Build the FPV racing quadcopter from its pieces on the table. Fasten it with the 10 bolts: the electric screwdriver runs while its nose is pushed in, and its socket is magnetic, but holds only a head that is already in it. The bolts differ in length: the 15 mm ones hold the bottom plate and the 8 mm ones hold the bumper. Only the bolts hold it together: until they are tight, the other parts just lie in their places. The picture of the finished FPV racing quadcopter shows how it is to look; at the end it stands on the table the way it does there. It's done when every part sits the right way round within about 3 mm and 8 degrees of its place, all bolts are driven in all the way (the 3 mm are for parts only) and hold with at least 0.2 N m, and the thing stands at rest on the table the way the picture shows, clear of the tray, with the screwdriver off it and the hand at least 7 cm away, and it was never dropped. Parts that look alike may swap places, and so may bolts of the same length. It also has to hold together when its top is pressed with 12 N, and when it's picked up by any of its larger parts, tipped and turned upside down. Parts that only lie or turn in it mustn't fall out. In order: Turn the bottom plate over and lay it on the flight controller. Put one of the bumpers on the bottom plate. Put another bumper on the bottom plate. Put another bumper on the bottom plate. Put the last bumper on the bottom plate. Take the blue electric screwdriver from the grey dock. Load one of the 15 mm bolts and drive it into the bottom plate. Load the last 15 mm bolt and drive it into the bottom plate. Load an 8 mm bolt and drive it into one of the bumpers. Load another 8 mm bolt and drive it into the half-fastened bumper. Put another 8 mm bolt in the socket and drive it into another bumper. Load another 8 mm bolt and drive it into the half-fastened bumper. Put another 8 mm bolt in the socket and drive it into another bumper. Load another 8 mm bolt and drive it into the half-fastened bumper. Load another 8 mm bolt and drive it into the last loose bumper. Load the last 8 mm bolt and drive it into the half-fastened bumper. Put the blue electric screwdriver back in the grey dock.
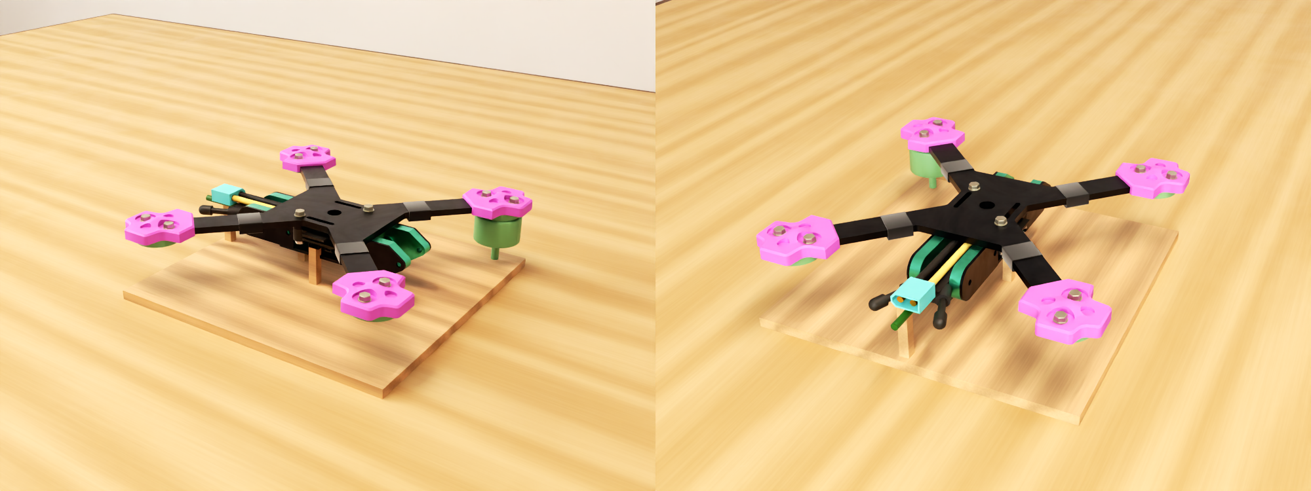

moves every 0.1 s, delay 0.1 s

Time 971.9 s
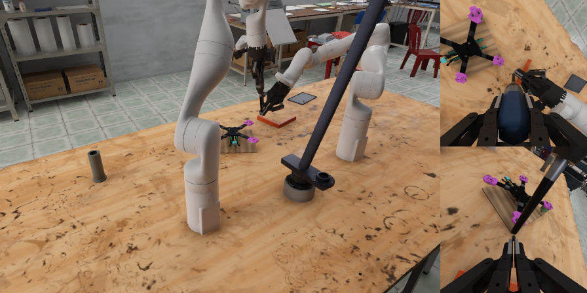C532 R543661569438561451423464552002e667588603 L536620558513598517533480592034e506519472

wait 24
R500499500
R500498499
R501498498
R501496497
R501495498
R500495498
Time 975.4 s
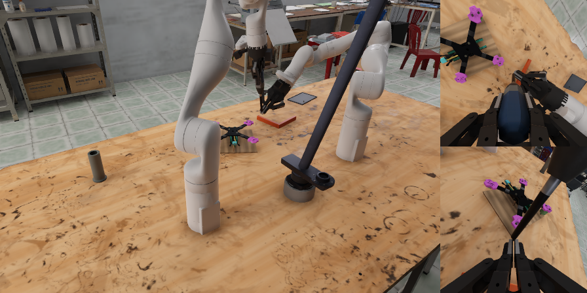C532 R543658568438561451423464552002e668585602 L536620558514598517533479592034e506519472

R499499500496502496500
R499499500495502494500
R500499500493502492500
R501500499492503490500
R501500499492503490500
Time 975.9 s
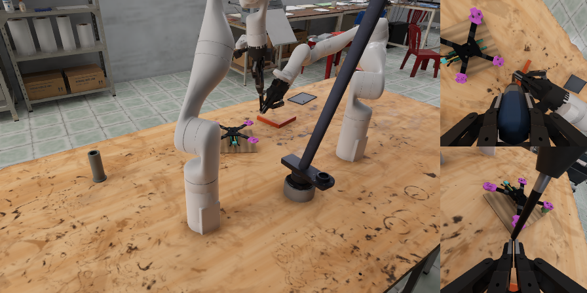C532 R543658568442562448422475557002e664582603 L536619558513598517533479592034e506519472

R500500500492503491500
R500499500493502492500
R501499499494502492500
R501499499496502494500 L500499500
R501499499497501497500
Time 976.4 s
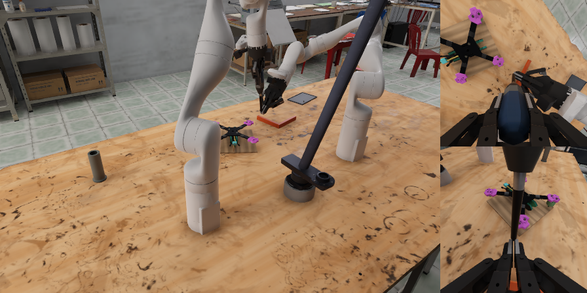C532 R544658568450564442422496563002e656577605 L536619558513598517533479592034e506519472

hold
hold
R500500500
hold
hold
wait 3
